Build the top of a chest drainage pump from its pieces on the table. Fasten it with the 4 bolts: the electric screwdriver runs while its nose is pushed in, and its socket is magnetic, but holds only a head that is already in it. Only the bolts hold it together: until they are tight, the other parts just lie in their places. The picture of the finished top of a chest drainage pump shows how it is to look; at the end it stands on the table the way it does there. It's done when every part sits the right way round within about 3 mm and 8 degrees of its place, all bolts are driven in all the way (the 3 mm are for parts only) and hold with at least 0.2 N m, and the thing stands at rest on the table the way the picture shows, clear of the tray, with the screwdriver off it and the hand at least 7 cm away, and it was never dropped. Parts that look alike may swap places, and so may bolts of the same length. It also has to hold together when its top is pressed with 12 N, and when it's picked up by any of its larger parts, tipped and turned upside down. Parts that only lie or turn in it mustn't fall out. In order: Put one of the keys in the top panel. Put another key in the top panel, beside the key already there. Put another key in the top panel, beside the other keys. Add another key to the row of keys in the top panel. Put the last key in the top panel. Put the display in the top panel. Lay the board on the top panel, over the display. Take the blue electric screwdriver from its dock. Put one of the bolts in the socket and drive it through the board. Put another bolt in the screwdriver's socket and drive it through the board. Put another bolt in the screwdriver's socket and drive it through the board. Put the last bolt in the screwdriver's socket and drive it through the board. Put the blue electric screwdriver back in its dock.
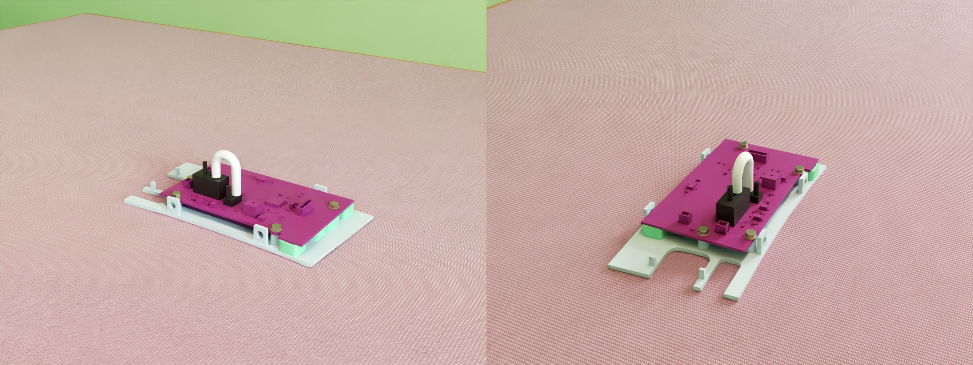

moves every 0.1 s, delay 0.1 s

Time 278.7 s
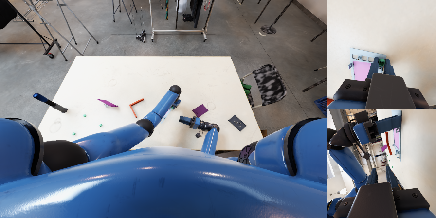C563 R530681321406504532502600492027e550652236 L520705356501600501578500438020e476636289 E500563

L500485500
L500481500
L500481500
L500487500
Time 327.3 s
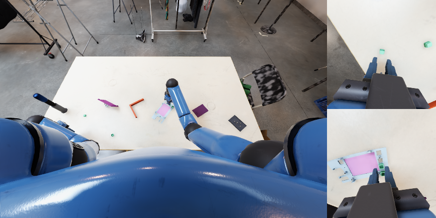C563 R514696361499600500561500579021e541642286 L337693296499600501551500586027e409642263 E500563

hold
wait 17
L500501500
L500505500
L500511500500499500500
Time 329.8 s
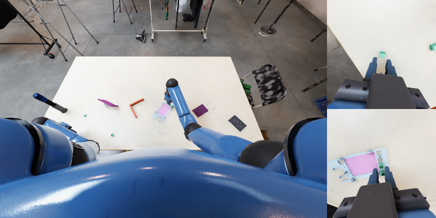C563 R514696361499600500561500579021e541642286 L337701296499600501550500587027e410642263 E500563

L500510501
L500507501
L500504500
hold
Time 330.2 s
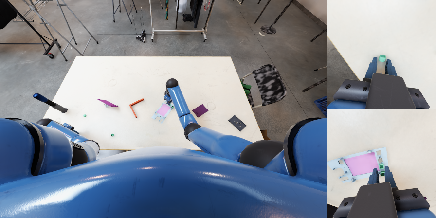C563 R514696361499600500561500579021e541642286 L337706296499600501550500587027e409642263 E500563

hold
L500499500500500500473
hold
hold
hold
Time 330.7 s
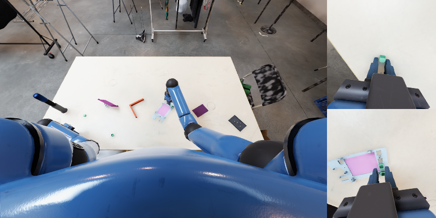C563 R514696361499600500561500579021e541642286 L337706296499600501550500587017e409642263 E500563

hold
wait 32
L500498500
L500494500
L503489501
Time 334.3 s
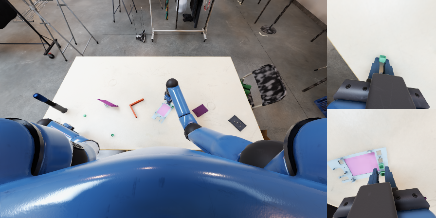C563 R514696361499600500561500579021e542642286 L337704296499600501550500587016e409642263 E500563

L508484504501503501500
L516484508502507503500
L527487513504512505500
L537492517505516506500
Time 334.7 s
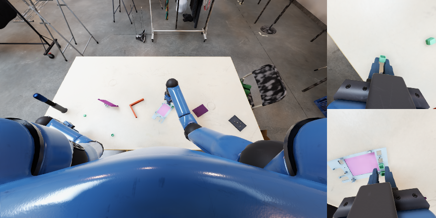C563 R514696361500600500561500579021e542642286 L347698301494600506561499579016e418646261 E500563

L544496520506519506500
L547497522507520507500
L547497523507520507500
L547497523508520507500
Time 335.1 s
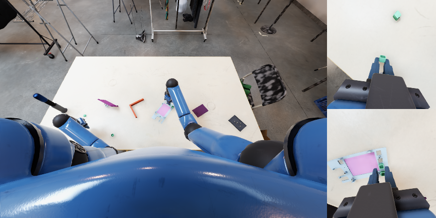C563 R514696361500600500561500579021e541642286 L364696310487598516580501560016e435651255 E500563

L547497523508520506500
L548497523508520506500
L550496524509519506500
L551496524509519506500
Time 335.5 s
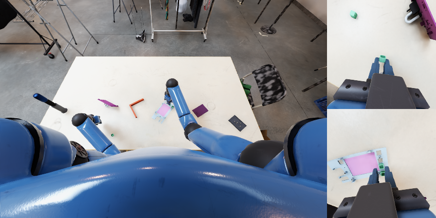C563 R514696361500600500561500579021e541642286 L386695320484593533594504533016e449653245 E500563

L550495524509519506500
R497499500499499501500 L549495523509519505500
R492496500497498504500 L549496523510519504500
R484491501495497509507 L550497523510519504500
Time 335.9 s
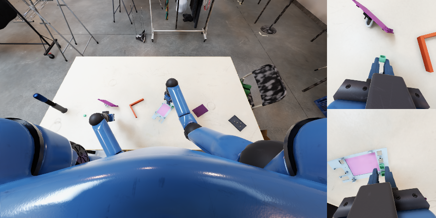C563 R512695361497600498560504580021e541642287 L408693331488587549599510506016e454652234 E500563

R474484501492496514500 L551497522510518505500
R465479502490494518500 L552497522510518504500
R459475502488493522500 L552496523510518503500
R457473502488493524500 L551495524510517503500
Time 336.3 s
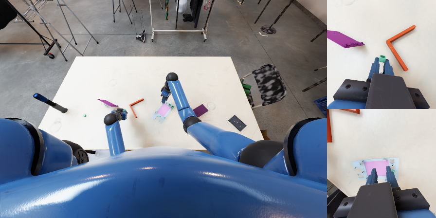C563 R498686362472594482549530582028e539636297 L431691341498578563596519480016e453651228 E500563

R457474503489494525500 L551497523510517503500
R460479502490495522500 L552497522511517503500
R467485499493496517500 L552496521511517502500
R474494497495498512500 L551496520510517502500
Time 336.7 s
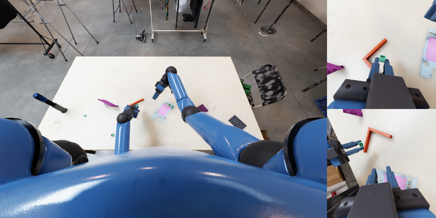C563 R481677362446577466528555579028e537628306 L454689351512567573587528460016e448651228 E500563

R482503496498499507500 L547496519510515502500
R489506497 L538497515508512501500
R494505498 L526498510506508500500
R497503499 L515498506503505500500
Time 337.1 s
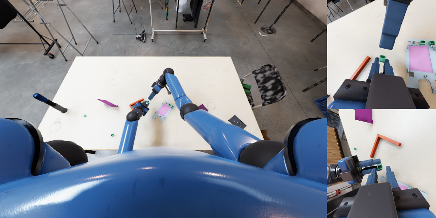C563 R475679361442573464524558578028e535626307 L470688357524558578578536449016e446652233 E500563

L506499503
hold
R500500500
hold
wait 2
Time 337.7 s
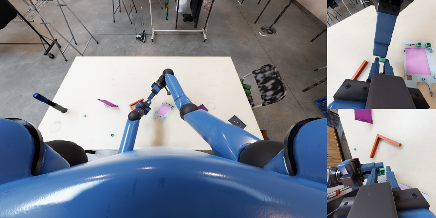C563 R475679361442573464524558578028e535626307 L472688358525558577577536448016e446652234 E500563

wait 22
R499502498499500500500
R498504497
R497505497
R496507497
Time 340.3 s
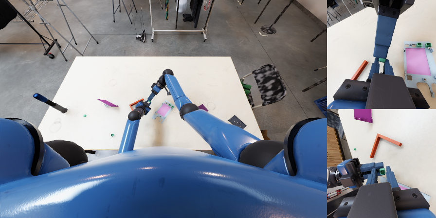C563 R474681360442573463524559577028e534626307 L472688358525558577577536448016e446652234 E500563

R496505497
R497503498
hold
hold
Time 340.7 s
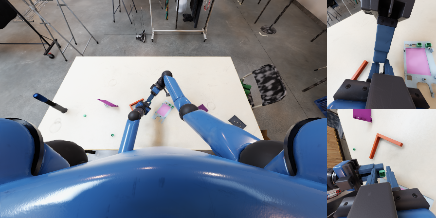C563 R473683359442573463524559577028e534626307 L472688358525558577577536448016e446652234 E500563

R500499500500500500472
hold
hold
hold
hold
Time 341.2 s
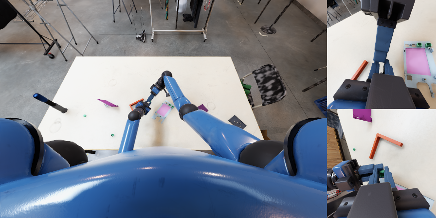C563 R473683359442573463524559577016e534626307 L472688358525558577577536448016e446652234 E500563

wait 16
L500500500500500500515
L500500500500500500511
hold
hold
hold
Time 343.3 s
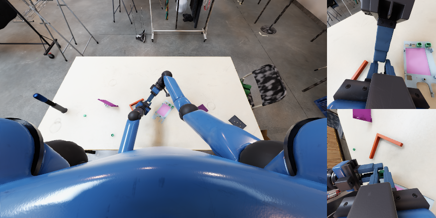C563 R473683359442573463524559577016e534626307 L472688358525558578577536448027e446652234 E500563

L500499499
L499497497
R502499501 L497494493
R506498502501501498500 L496491489
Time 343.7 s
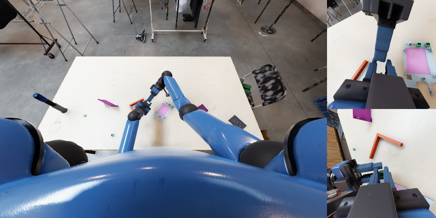C563 R473683359442573463524559577016e534626307 L471686356525558577577536448027e446651232 E500563

R515501503503502493500 L496489487
R527506505505502486500 L496489487
R537512506508503480500 L497492489
R544518506512505475500 L498494493
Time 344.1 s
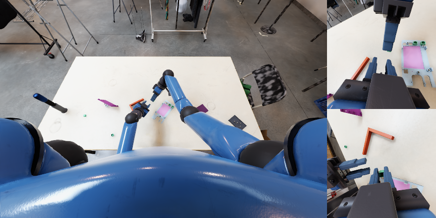C563 R484685362456585471537546581016e536630303 L470682351525558578577536448027e446650227 E500563

R548522506513507472500 L499497496
R548522507514508473500 L499499498
R541521507513507477500
R530519505510506483500
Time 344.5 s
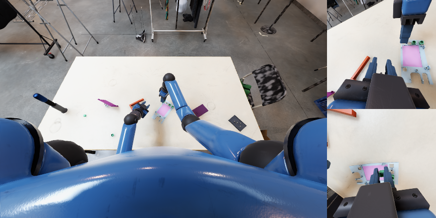C563 R505696365493600495559508581016e538637294 L469681350525558578577536448027e445650226 E500563

R519514503506504489500
R508510501
R502506500501500498500
hold
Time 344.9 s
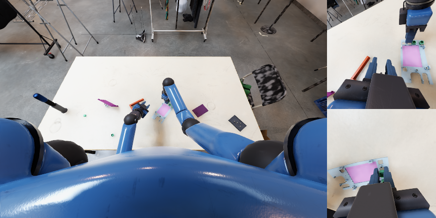C563 R509700366501600499561500579016e538639291 L469681350525558578577536448027e445650225 E500563

hold
hold
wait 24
R500501500498500500500
R500504500493500499500
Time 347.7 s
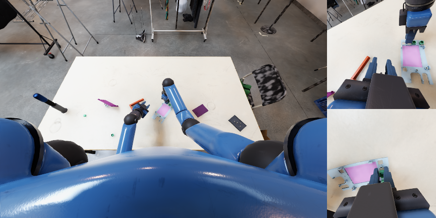C563 R509700366501600498561501580016e538638292 L469681350525558578577536448027e445650226 E500563

R500506499490500499500
R500507499492500499500
R501506500495500499500
R501504499
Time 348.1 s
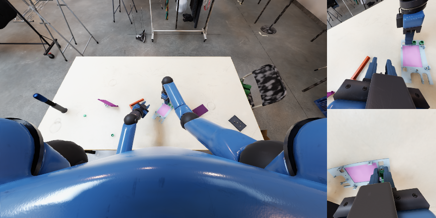C563 R509703365503599486561509579016e536633299 L469681350525558578577536448027e446650225 E500563

R500502499
R500502500
R500501502
R500501503502500500500
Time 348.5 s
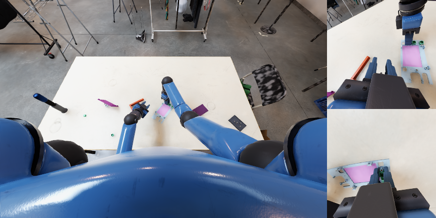C563 R509704366503599486561510579016e535632300 L469681350525558578577536448027e445650226 E500563

R499501503505500501500
R500501501509500502500
R500502499511500502500
R500501498507500501500
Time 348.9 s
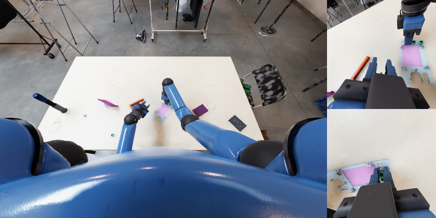C563 R509704366501600498561501580016e538638293 L469681350525558577577536448027e446650225 E500563

hold
R500501500
hold
hold
